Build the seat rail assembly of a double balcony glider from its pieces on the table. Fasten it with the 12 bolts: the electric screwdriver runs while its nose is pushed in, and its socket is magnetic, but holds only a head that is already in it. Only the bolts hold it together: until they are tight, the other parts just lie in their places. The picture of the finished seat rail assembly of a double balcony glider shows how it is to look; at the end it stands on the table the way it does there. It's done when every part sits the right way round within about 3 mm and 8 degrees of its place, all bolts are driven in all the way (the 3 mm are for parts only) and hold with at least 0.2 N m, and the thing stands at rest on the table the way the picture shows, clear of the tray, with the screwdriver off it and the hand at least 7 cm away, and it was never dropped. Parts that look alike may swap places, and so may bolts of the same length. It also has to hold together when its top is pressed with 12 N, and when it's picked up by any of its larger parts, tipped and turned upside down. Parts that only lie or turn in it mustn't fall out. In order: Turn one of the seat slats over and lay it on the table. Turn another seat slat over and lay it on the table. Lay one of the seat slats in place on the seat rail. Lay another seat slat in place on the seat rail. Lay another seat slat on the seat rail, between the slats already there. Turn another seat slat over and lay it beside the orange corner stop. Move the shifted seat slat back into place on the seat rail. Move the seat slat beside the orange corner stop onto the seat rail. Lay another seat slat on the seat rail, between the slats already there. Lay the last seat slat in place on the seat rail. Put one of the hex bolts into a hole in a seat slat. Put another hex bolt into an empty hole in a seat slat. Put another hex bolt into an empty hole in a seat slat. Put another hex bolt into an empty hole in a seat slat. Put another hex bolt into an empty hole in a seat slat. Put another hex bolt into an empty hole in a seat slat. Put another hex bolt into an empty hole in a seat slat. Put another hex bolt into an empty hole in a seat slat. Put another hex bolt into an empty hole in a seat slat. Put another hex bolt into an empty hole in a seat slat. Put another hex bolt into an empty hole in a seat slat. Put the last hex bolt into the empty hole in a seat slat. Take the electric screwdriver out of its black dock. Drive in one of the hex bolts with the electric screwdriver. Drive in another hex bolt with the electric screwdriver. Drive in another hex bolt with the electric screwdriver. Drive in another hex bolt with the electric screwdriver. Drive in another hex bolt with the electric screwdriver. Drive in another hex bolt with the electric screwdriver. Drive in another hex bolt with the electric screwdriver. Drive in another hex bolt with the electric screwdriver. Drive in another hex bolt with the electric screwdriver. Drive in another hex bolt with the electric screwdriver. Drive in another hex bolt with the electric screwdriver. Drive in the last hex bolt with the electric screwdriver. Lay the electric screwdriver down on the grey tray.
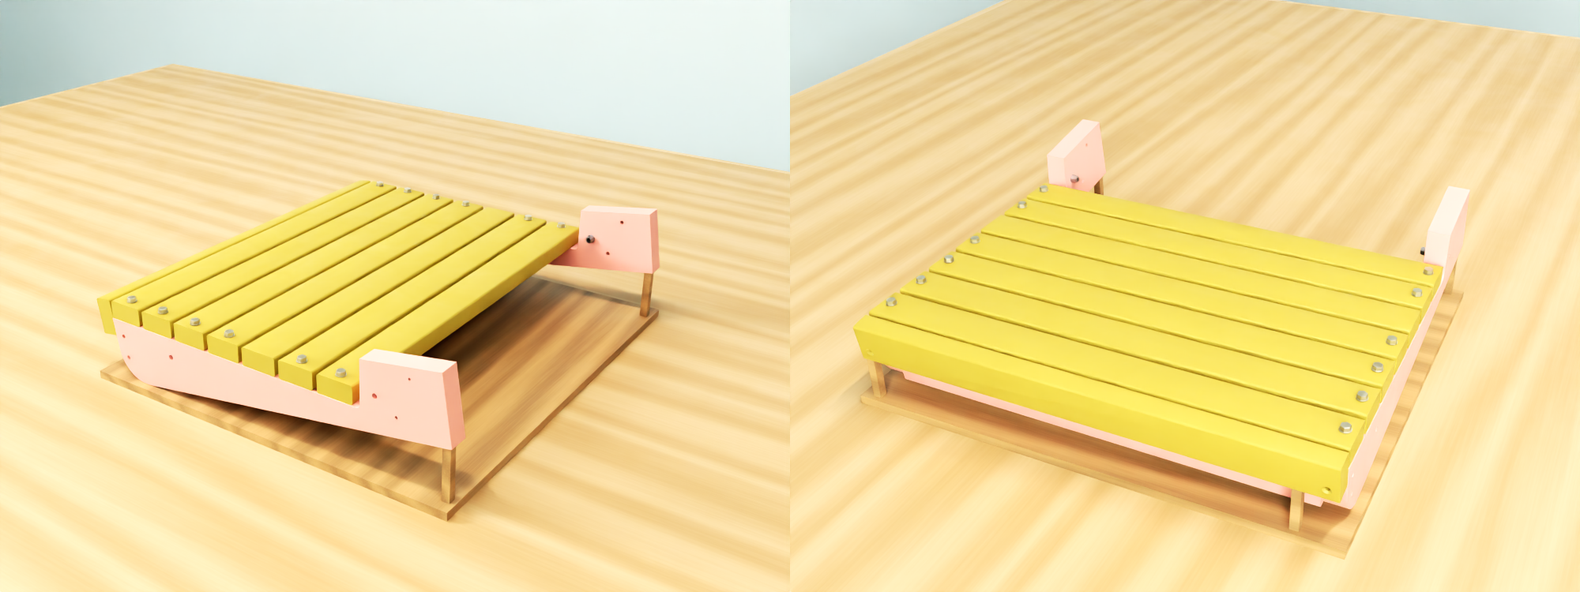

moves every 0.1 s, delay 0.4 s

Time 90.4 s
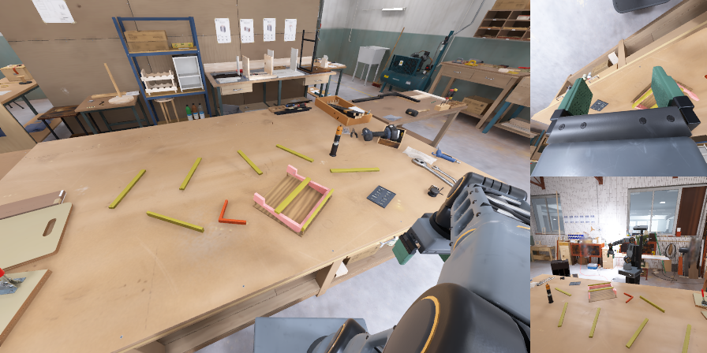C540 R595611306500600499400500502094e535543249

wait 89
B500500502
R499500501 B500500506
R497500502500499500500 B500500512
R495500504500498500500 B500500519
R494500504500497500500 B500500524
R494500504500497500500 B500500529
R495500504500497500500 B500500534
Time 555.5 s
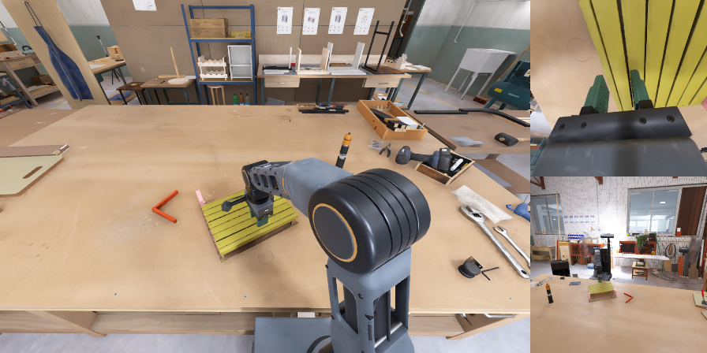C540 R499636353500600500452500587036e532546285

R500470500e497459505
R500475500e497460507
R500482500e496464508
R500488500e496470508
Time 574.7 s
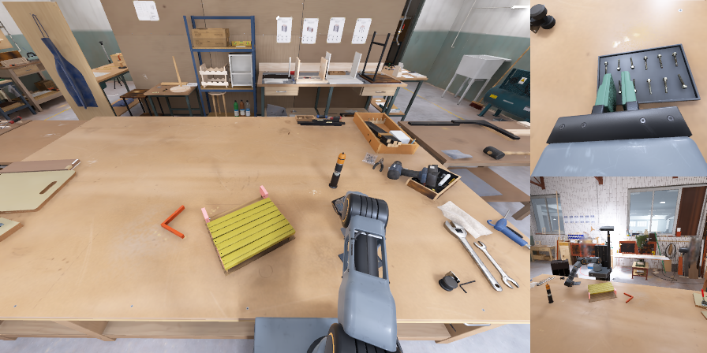C540 R606684349534543416407500463012e569604332

hold
R500499500
R500496500
R499491500
R497485501500499502500
R492483503501498506500
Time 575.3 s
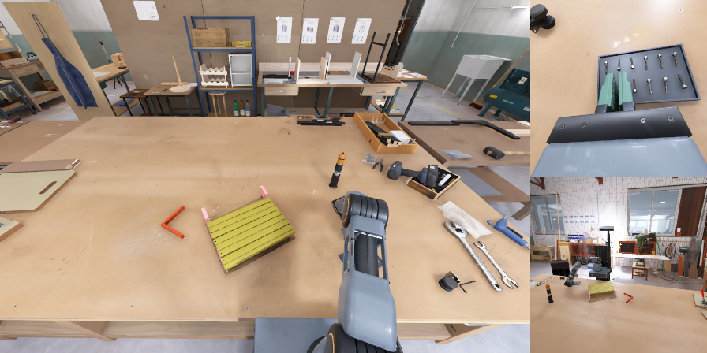C540 R606683349534543416407500463006e569604332

R486484505502496512500
R481486507502494518500
R476488509503492522500
R473490509505490525500
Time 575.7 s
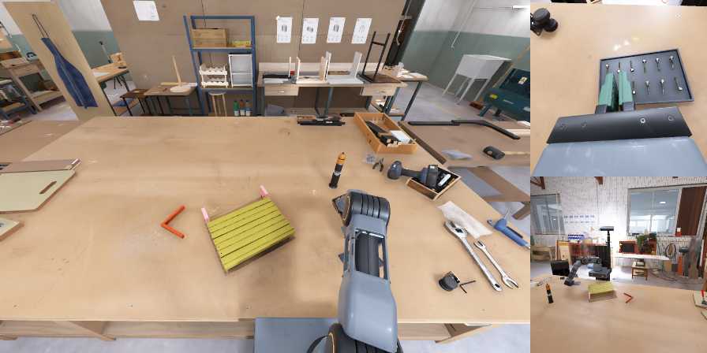C540 R605679349533545417408498462006e568598331

R471491508505489525500
R470491508506488525500
R469491509507487526500
R468490509507487525500
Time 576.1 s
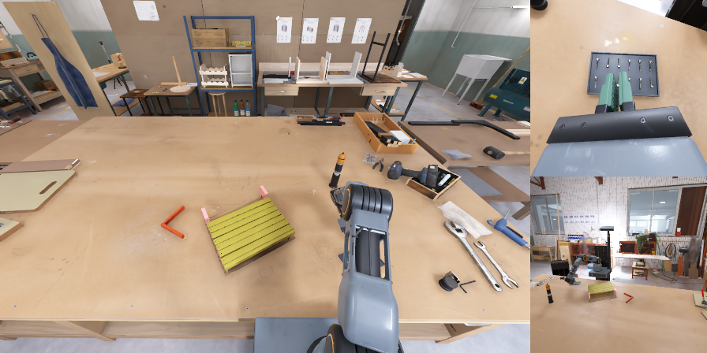C540 R597674352528555421414478454006e565591329

R467490509508486525500
R467491510509485524500
R466491510510484524500
R466491510511483523500
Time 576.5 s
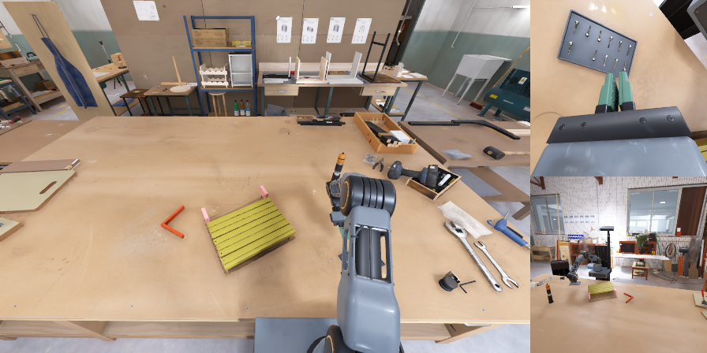C540 R584670356518570431438454437006e561581326

R465491510512483521500
R465493511513484520500
R466494512513483519500
R467495512513483518500
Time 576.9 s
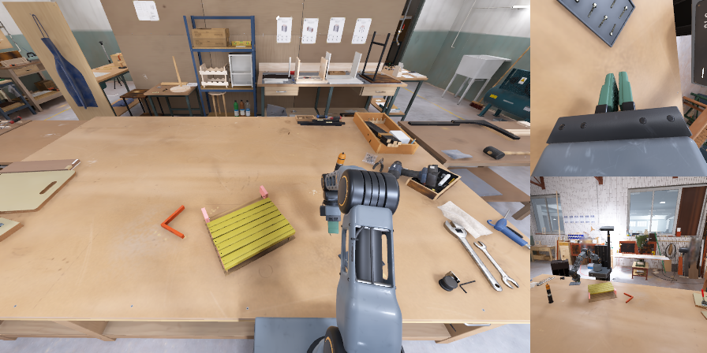C540 R568665361502584446478448418006e555571320

R467495512514483517500
R467496512515483516500
R466498511516484514500
R468503509513487511500
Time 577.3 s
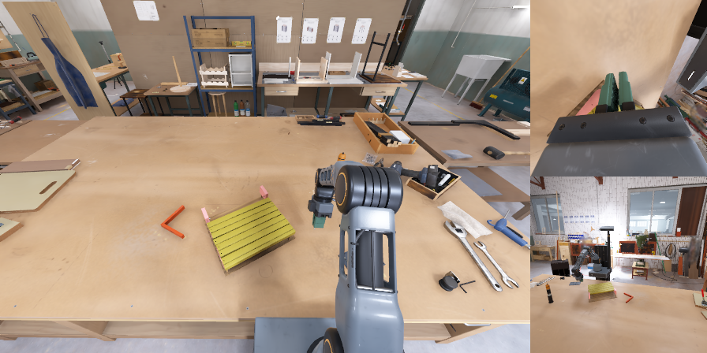C540 R554663365490591460510461409006e552567317

R474507507509491507500
R483510504505495504500
R493508501
R499505500
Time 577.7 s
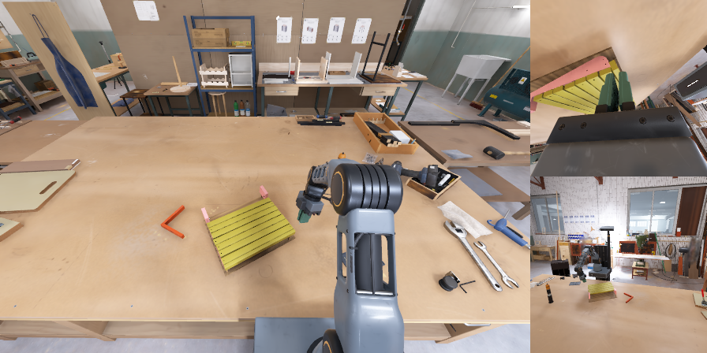C540 R538661371475594478543490410006e547563313

hold
R500501500
hold
hold
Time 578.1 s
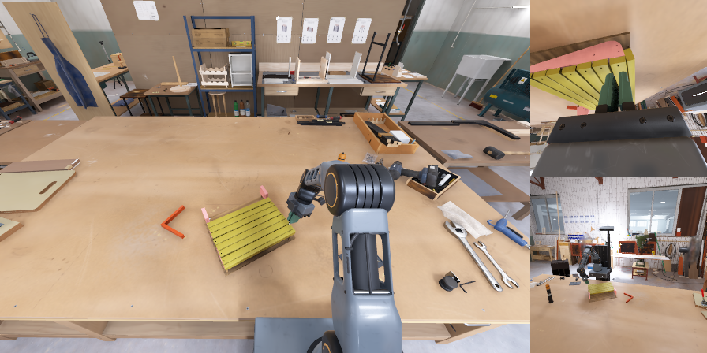C540 R532664372472594482549499413006e546564315

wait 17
R501502500
R502504501
R503505501
R503505501
R503505501
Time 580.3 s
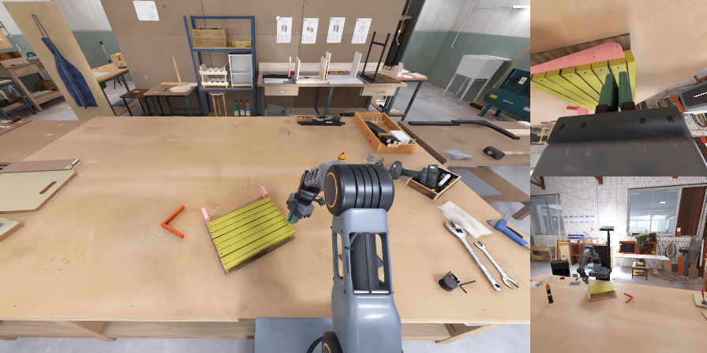C540 R532665372472594482549498413006e546565315

R503505502
R502505501
R501504500
R501504500
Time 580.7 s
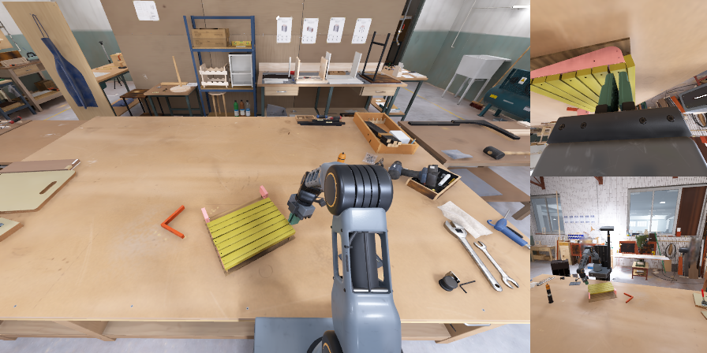C540 R533667372472594482549498413006e546566316

R500503500
hold
R500501500
hold
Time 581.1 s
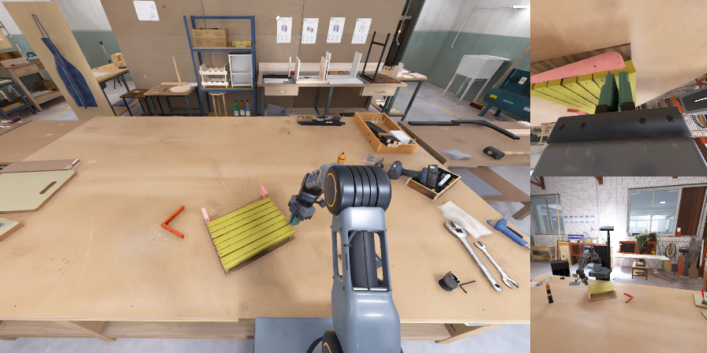C540 R533669373472594482549498413006e547567317

hold
R500501499
R501501499
R501501500
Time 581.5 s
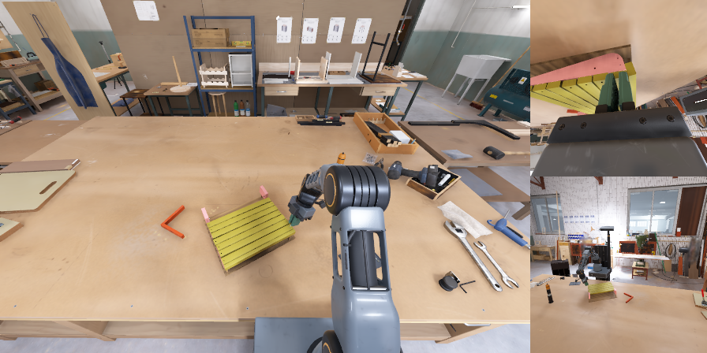C540 R534670373472594482549498413006e547567317

R501501500
hold
R500501499
R500502499
hold
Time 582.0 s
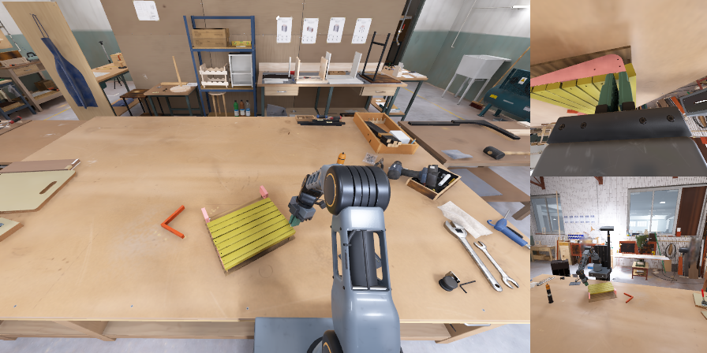C540 R534670373471594482549499413006e547567318

hold
hold
R500501500
R500502500
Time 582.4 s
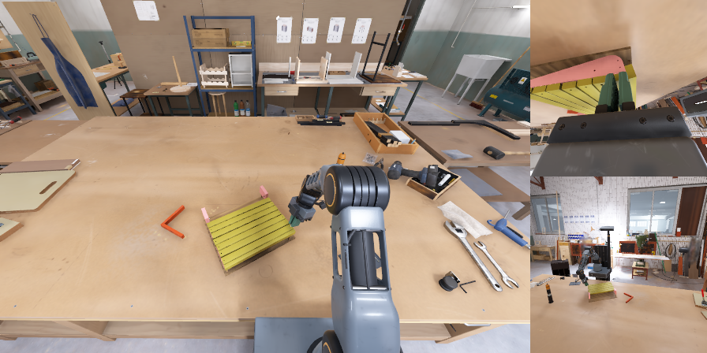C540 R534671373471594483549499413006e547568318

R500503500
R500503500
R500503500
R500503500
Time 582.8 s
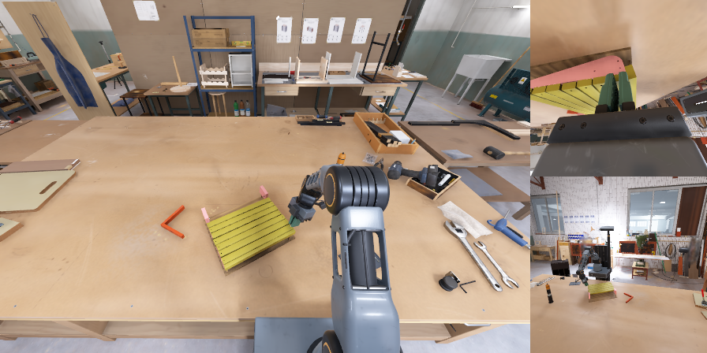C540 R534671373472594482549498413006e547568318

R500503499
hold
hold
hold
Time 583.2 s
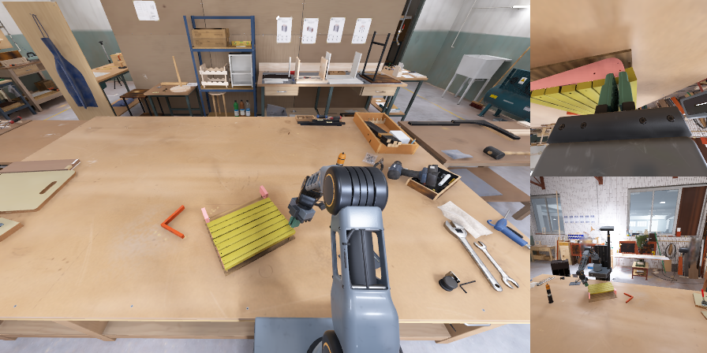C540 R534673373472594482549498413006e547568318

hold
hold
hold
hold
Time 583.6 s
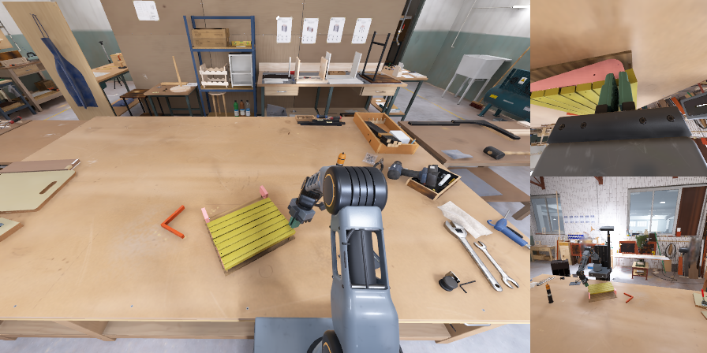C540 R534673373472594483549499413006e547569319

hold
hold
hold
hold
hold
